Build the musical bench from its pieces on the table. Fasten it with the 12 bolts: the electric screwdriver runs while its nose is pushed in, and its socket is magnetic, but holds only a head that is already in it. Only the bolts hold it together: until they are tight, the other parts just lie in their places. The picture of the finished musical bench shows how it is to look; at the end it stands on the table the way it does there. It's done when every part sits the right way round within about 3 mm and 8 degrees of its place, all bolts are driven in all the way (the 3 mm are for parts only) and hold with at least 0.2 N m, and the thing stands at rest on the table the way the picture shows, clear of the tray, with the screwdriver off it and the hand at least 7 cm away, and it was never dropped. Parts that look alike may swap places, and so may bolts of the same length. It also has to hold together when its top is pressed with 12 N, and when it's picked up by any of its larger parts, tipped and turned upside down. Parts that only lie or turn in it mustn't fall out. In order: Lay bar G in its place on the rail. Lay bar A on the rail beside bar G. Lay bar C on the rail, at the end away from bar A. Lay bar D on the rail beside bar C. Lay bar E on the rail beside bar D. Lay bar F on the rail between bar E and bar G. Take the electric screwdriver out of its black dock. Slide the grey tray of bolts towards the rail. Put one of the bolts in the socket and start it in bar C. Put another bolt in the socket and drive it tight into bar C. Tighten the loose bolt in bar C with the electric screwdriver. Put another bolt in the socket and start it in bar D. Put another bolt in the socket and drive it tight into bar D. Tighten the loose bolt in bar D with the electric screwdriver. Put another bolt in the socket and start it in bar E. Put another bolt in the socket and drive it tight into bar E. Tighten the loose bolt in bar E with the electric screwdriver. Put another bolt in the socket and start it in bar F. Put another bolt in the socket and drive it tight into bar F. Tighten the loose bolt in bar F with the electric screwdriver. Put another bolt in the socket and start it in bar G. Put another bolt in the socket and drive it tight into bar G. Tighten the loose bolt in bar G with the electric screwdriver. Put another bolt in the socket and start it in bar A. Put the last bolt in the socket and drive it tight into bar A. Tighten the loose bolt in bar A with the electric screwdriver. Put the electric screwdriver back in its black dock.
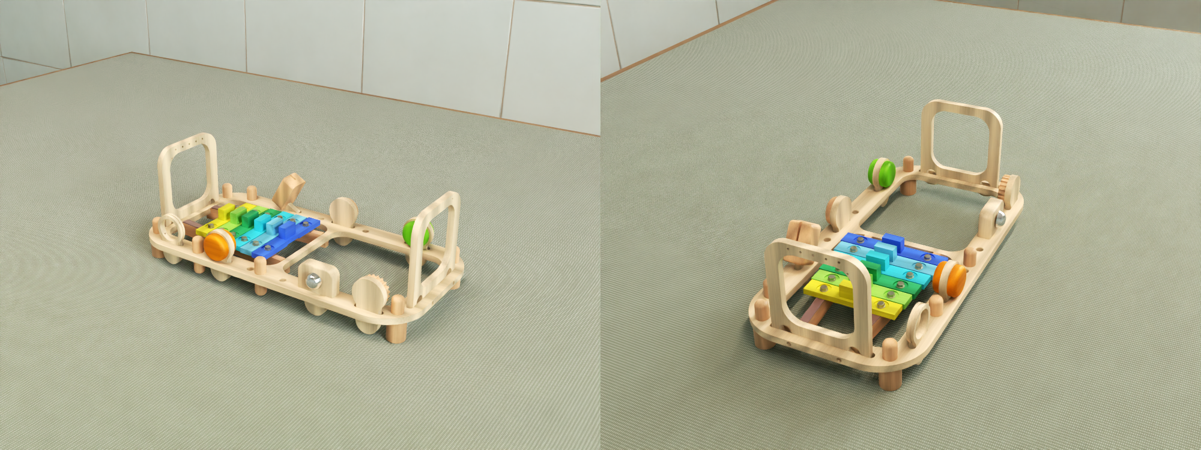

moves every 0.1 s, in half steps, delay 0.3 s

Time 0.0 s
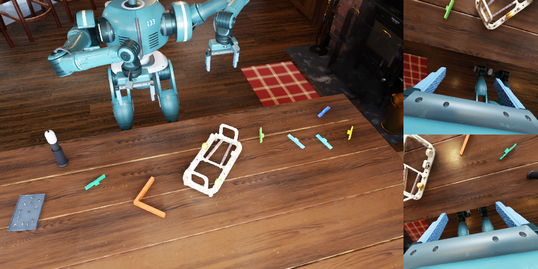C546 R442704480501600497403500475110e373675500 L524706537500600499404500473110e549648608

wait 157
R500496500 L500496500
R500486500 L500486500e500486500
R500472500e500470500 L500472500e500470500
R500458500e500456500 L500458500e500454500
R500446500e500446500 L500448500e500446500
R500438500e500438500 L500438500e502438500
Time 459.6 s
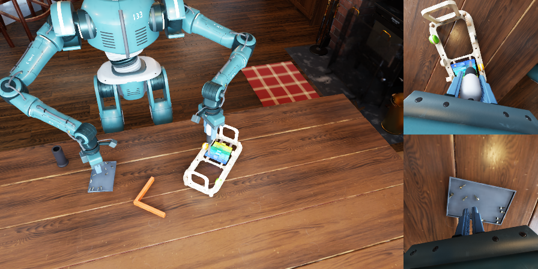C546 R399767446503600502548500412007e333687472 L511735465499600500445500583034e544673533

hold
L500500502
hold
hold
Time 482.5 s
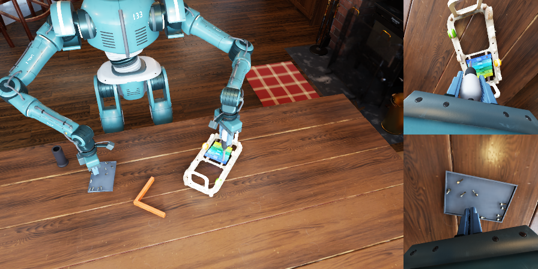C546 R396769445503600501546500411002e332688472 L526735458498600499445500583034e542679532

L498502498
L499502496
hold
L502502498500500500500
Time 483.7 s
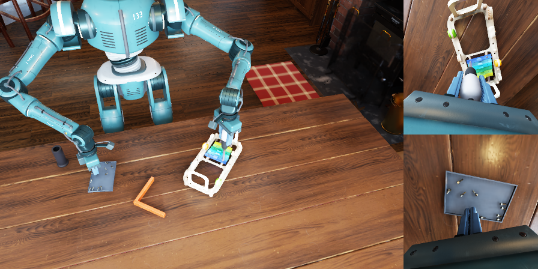C546 R396769445503600501546500411002e332688472 L526735457499600499445500583034e542679531

hold
hold
hold
hold
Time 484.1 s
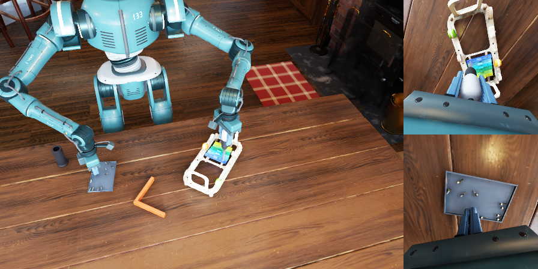C546 R396769445503600501546500411002e332688472 L526735457499600499445500583034e542679531

hold
hold
hold
hold
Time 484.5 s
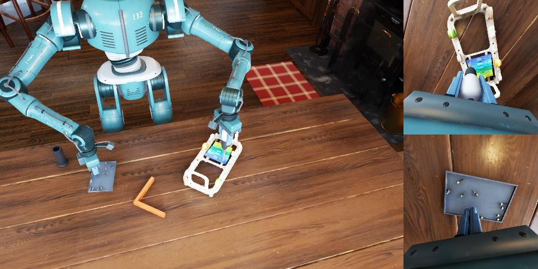C546 R396769445503600501546500411002e332688472 L526735457499600499445500583034e542679531

hold
hold
hold
hold
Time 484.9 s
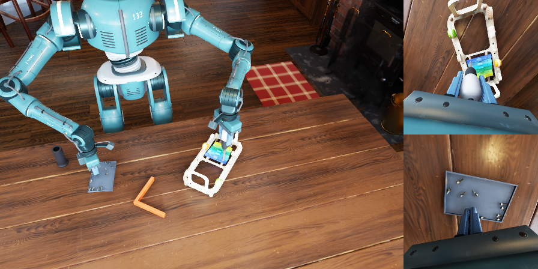C546 R396769445503600501546500411002e332688472 L526735457499600499445500583034e542679531

hold
hold
L500502500500488500500
L500502500500472500500
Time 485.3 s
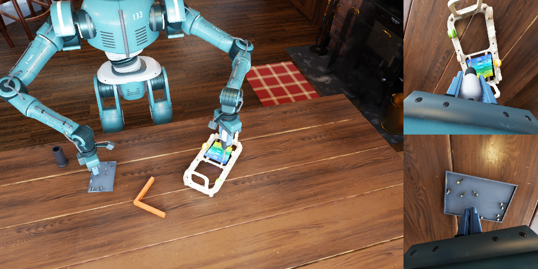C546 R396769445503600501546500411002e332688472 L526735457499600499445500583034e542679531

L500502500500464500500
L500502500500462500500
L500502500500460500500
L500502500500460500500
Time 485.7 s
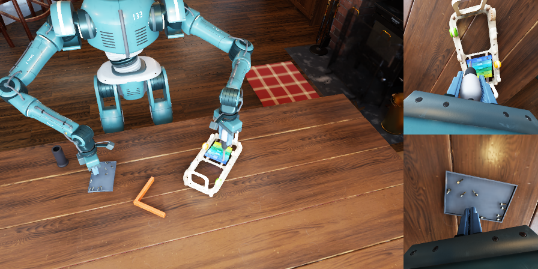C546 R396769445503600501546500411002e332688472 L526735457499600499437500578034e542679531

L500502498500462500500
L500502498500462500500
L500502498500462500500
L500502500500460500500
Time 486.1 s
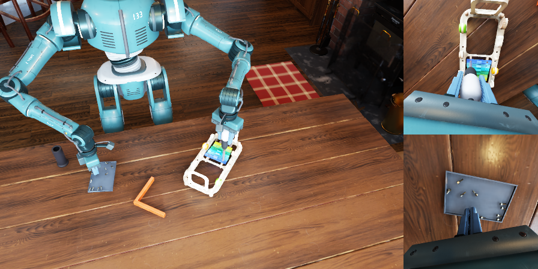C546 R396769445503600501546500411002e332688472 L526735457499600499418500557034e542680532

L500502500500460500500
L500502498500462500500
L502502498500462500500e500498500
L502502500500462500500
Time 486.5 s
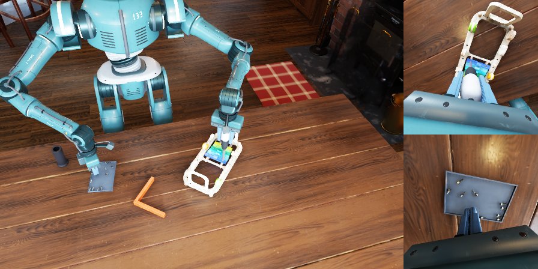C546 R396769445503600501546500411002e332688472 L526735457500600499406500533034e541681531

L502500502498460500500
L500500500500460500500
L500500500500462500500
L500500500500464500500
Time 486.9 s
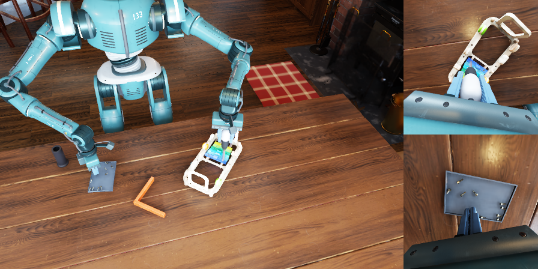C546 R396769445503600501546500411002e332687472 L526735457500600499400500506034e541681531

L498500498500474498500
hold
L500500498500498500500
hold
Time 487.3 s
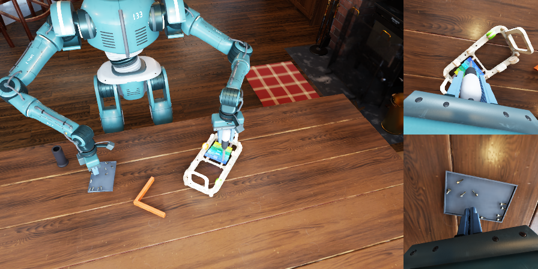C546 R396769445503600501546500411002e332688472 L527735457500600499402500478034e541682532

hold
hold
hold
hold
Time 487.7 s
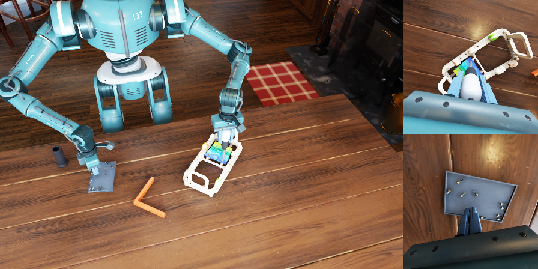C546 R396769445503600501546500411002e332688472 L527735457500600499404500473034e541682531

hold
hold
hold
hold
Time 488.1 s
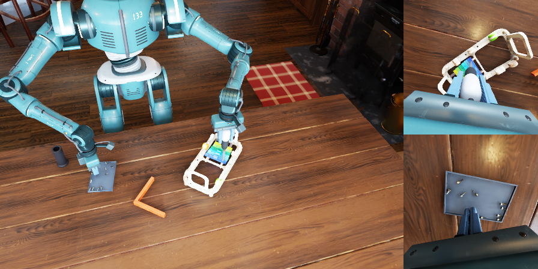C546 R396769445503600501546500411002e332688472 L527735457500600499404500473034e541682531

hold
hold
hold
hold
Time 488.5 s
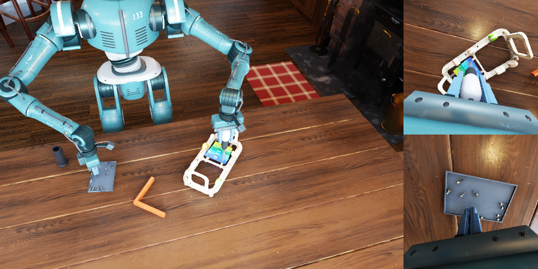C546 R396769445503600501546500411002e332688472 L527735457500600499404500473034e541682531

hold
hold
hold
L498500498
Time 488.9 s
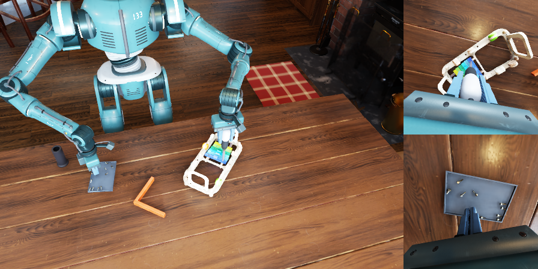C546 R396769445503600501546500411002e332688472 L527735457500600499404500473034e541682531

hold
L500500500
hold
hold
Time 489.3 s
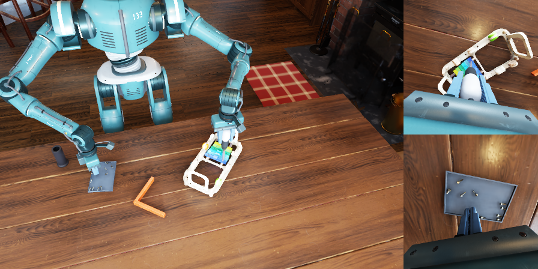C546 R396769445503600501546500411002e332688472 L527735457500600499404500473034e541682531

L498500502
hold
L498500500
L498498498
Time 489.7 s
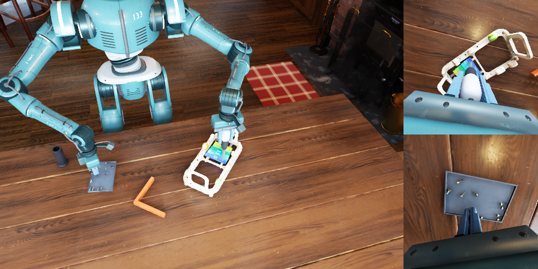C546 R396769445503600501546500411002e332688472 L527735457500600499404500473034e541682531

L500498498
L502498498
hold
L500500500
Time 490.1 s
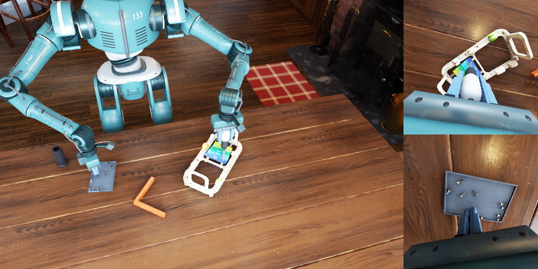C546 R396769445503600501546500411002e332688472 L526735457501600499404500473034e541682531

hold
hold
L498502500
hold
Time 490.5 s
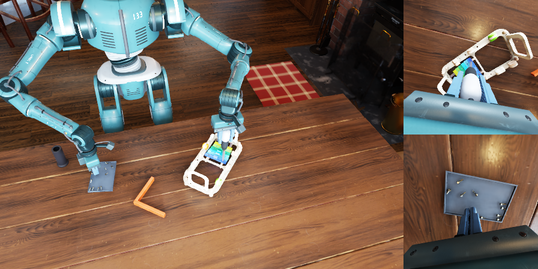C546 R396769445503600501546500411002e332688472 L526735457500600499404500473034e541682531

hold
L500500500
hold
hold
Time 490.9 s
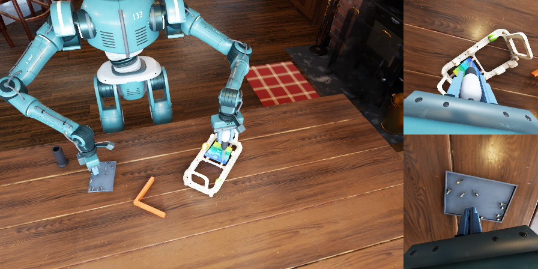C546 R396769445503600501546500411002e332688472 L526735457501600499404500473034e541682531

hold
hold
hold
hold
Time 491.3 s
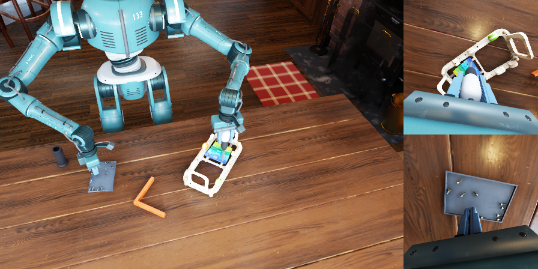C546 R396769445503600501546500411002e332688472 L526736457500600499404500473034e541682531

hold
hold
hold
hold
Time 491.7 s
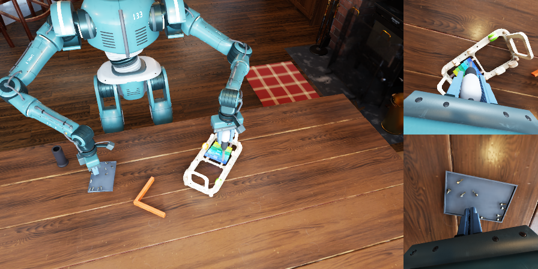C546 R396769445503600501546500411002e332688472 L526736457500600499404500473034e541682531

hold
hold
hold
hold
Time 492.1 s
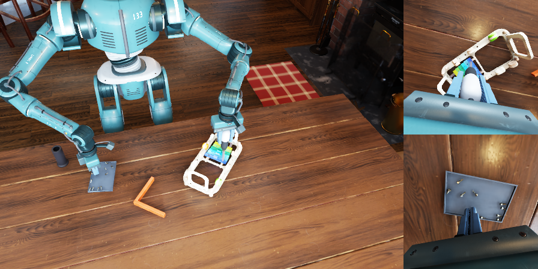C546 R396769445503600501546500411002e332688472 L526736457500600499404500473034e541682531

hold
hold
hold
hold
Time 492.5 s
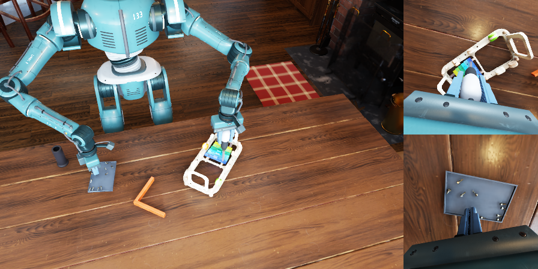C546 R396769445503600501546500411002e332688472 L526736457500600499404500473034e541682531

hold
hold
hold
hold
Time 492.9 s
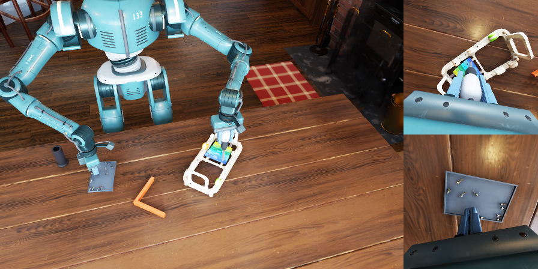C546 R396769445503600501546500411002e332688472 L526736457500600499404500473034e541682531

hold
hold
hold
L498504500
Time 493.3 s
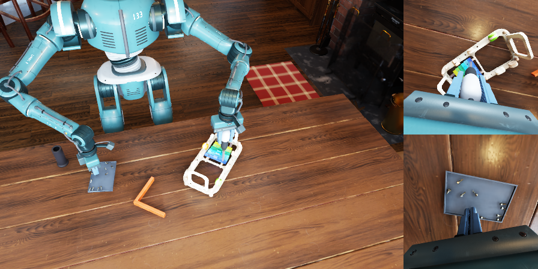C546 R396769445503600501546500411002e332688472 L526736457500600499404500473034e541682531

L498508500
L500514500
L500516500
hold
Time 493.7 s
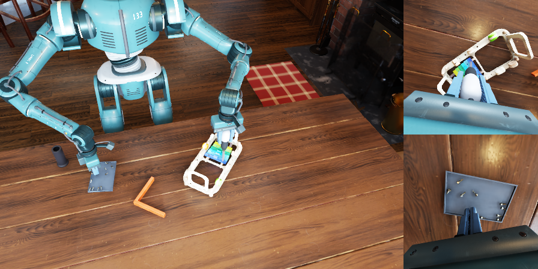C546 R396769445503600501546500411002e332688472 L526736457500600499404500473034e541682531

hold
L500512500
hold
hold
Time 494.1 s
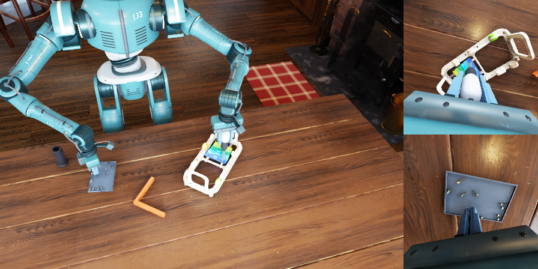C546 R396769445503600501546500411002e332688472 L526737457501600499404500473034e541683531

L500512500
hold
L500512500
hold
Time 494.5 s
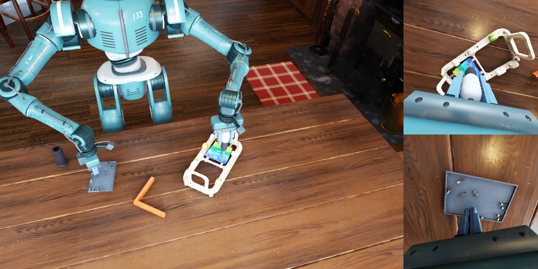C546 R396769445503600501546500411002e332688472 L526737457501600499404500473034e540683531

L500512500
L500514500
hold
hold
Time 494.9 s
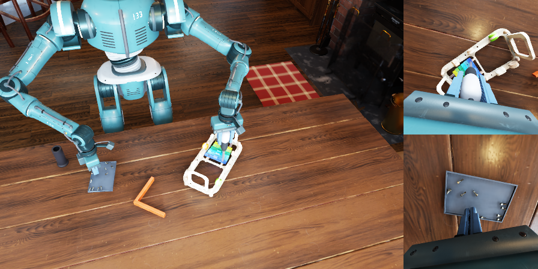C546 R396769445503600501546500411002e332688472 L526737457501600499404500473034e540683531

hold
hold
hold
L500512500
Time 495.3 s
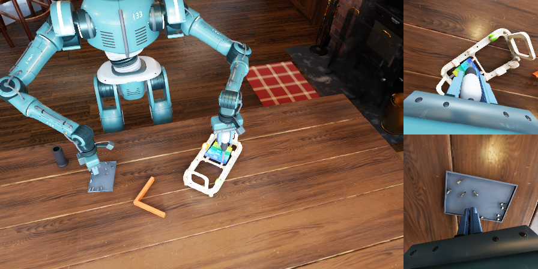C546 R396769445503600501546500411002e332688472 L526737457501600499404500473034e540683531

L500514500
hold
hold
hold
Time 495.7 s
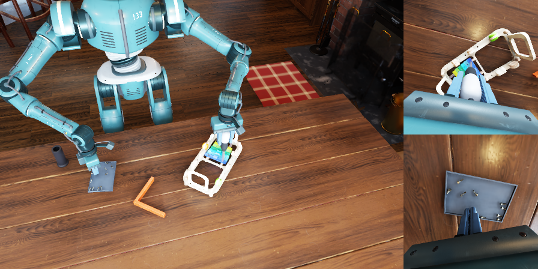C546 R396769445503600501546500411002e332688472 L526737457501600499404500473034e540683531

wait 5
Le472568505
hold
L500514502
hold
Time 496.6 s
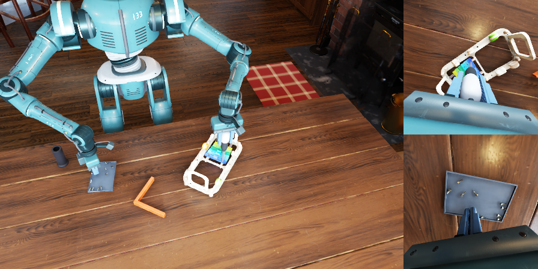C546 R396769445503600501546500411002e332688472 L526737457501600499404500473034e540683531

hold
hold
hold
hold
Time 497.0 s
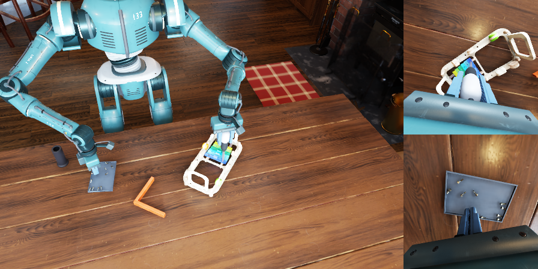C546 R396769445503600501546500411002e332688472 L526737457501600499404500473034e537691531

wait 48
R500494500 L498510500
R500488500500504500500
R504482501500512502500 L498506500
R511480504501524504500 L498502502498500500500
R518480507499544504500 L491502504497500494500
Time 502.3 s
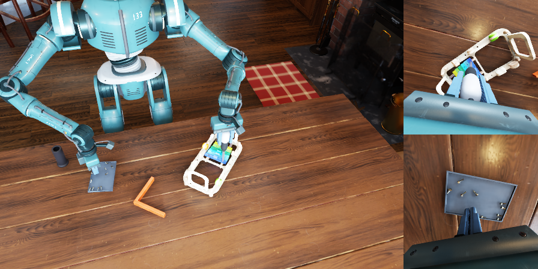C546 R396768445503600501546500411002e332687472 L526737457501600499404501473034e537691531

R522482510497564507500 L485502505496500489500
R525490514500580510500 L476504503496500480500
R529498515502592512500 L470506504495500474500
R529500515502598512500e541516492 L465510507494502469500
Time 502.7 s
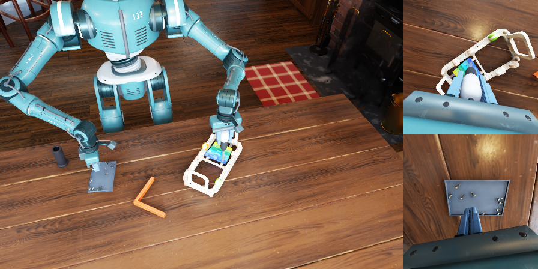C546 R399764446501600500523500403002e333687472 L525737457504600498404504473034e537691531

R531500514502600510500 L463512509492502467500
R534498516504600509500 L463512509490500467500
R534498520508600509500 L469510506493500473500
R536498520509600506500e527520501 L475502507494500481500
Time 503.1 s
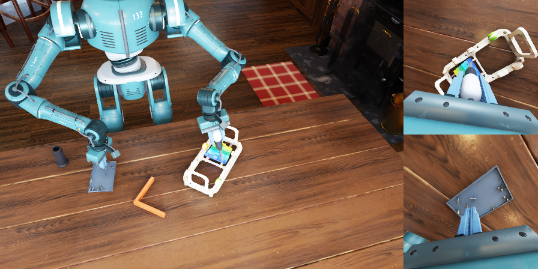C546 R406763449494600503458500409002e340691470 L519737458525597494407523473034e536692530

R538498519509600504500 L481490506496500489500
R539498521511600502500 L486472503500500498500
R541498521515598501500 L488454500503500504500e508470486
R542498518522594498500 L488434502502500510500e517448484
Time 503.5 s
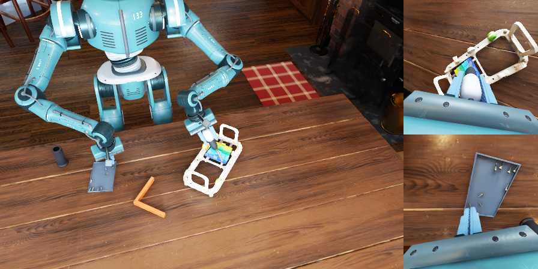C546 R414763451494599513408499460002e347695470 L514738460543589489412539471034e532695527

R544496518529588492500 L486424503503500516500e522436486
R542496518536578485500 L482426501507500527500e523436492
R540496519541566478500 L476434505509500537500e522442498
R538494517543554469500 L462450505510500543500e518452501
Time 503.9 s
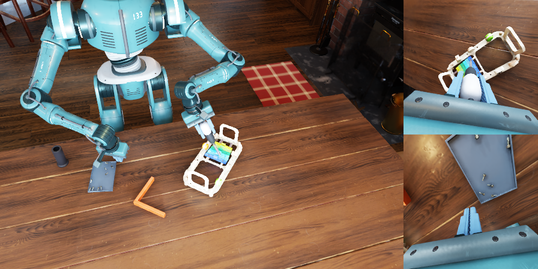C546 R422762455507596526404500528002e350700472 L511728460539591490411535471034e534689525

R538490515542548463500 L449468508508500543500e512460498
R537490511539544460500 L426484508506500533500e500468488
R536488509536544456500 L408494507504500522500
R538488509532544453500 L397504505502500512500e465502458
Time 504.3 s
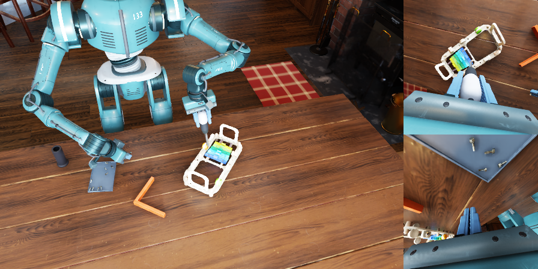C546 R430761458539581543427499568002e347706478 L504716461514599496404512473034e538678524

R538488507527542452500 L393510504
R542488506524540453500 L393510504e455490447
R546490505518536458500 L395512506
R551496509512526469500 L405510506
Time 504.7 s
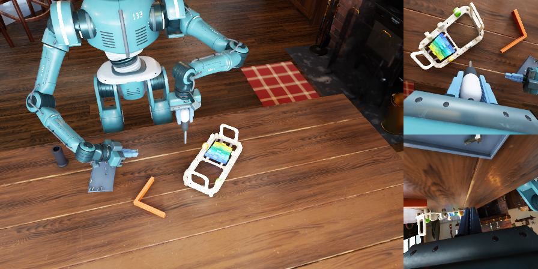C546 R438759460575551542452499587002e343715488 L485716462500600499404499473034e535675519

R553500510506516480500 L418512506
R549502511 L443510503
R543504510 L464506501
R532502510 L484500499e488494490
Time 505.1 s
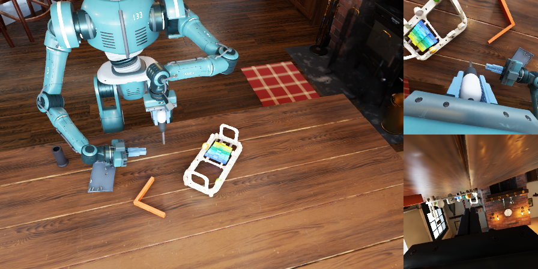C546 R447757462593524528472498596002e345725500 L463718463500600499404499473034e525675508

R520502506
L500498500
hold
R500502500
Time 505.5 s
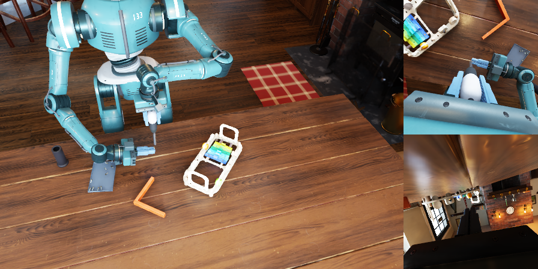C546 R455758464594522526473498596002e352727502 L457719463500600498404499473034e519675504

hold
hold
hold
R500498500500502500500
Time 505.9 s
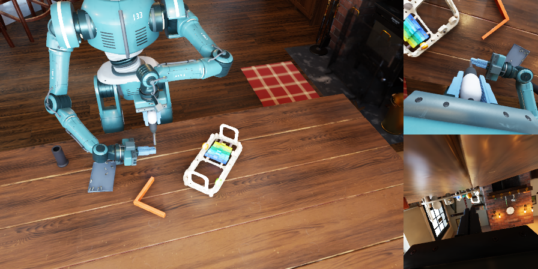C546 R456758464594522526473498596002e352727502 L457719463499600498404499473034e519675504

hold
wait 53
L500504502
L499516504
L497522505
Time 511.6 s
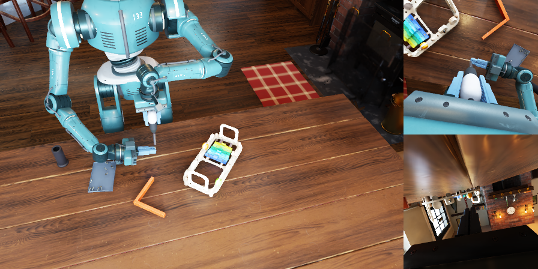C546 R456758464594522526474498597002e352727502 L457719463499600498404499473034e519675504

L496516503
L498508502
hold
hold
